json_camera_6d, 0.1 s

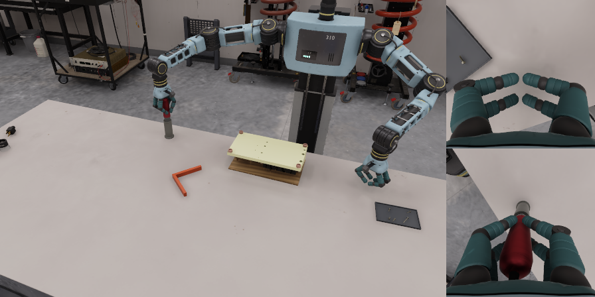R -271 -182 1572, 6 78 62, -71 47 -53, 6, tips 19 -12 129, 19 10 128, -19 10 128, -19 -11 129. L 577 139 1310, -2 82 57, -62 -46 64, 4, tips 19 10 109, 19 -10 109, -19 -10 109, -19 10 109. Base. Camera 929, 0 -81 -59
{"right": {"position": [-0.271, -0.182, 1.572], "rotation": [0.703, 0.403, -0.586, -0.708, 0.472, -0.525], "gripper": 0.006, "thumb": [0.019, -0.012, 0.129], "index": [0.019, 0.010, 0.128], "middle": [-0.019, 0.010, 0.128], "ring": [-0.019, -0.011, 0.129]}, "left": {"position": [0.577, 0.139, 1.310], "rotation": [-0.787, 0.343, -0.513, -0.617, -0.460, 0.639], "gripper": 0.004, "thumb": [0.019, 0.010, 0.109], "index": [0.019, -0.010, 0.109], "middle": [-0.019, -0.010, 0.109], "ring": [-0.019, 0.010, 0.109]}, "base": [0.000, 0.000, 0.000]}

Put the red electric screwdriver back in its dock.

{"right": {"position": [-0.271, -0.178, 1.575], "rotation": [0.703, 0.404, -0.585, -0.708, 0.472, -0.525], "gripper": 0.000, "thumb": [0.018, -0.006, 0.126], "index": [0.020, -0.003, 0.121], "middle": [-0.018, -0.001, 0.123], "ring": [-0.018, 0.003, 0.122]}, "left": {"position": [0.577, 0.139, 1.310], "rotation": [-0.787, 0.343, -0.513, -0.617, -0.461, 0.638], "gripper": 0.004, "thumb": [0.019, 0.010, 0.109], "index": [0.019, -0.010, 0.109], "middle": [-0.019, -0.010, 0.109], "ring": [-0.019, 0.011, 0.109]}, "base": [0.000, 0.000, 0.000]}
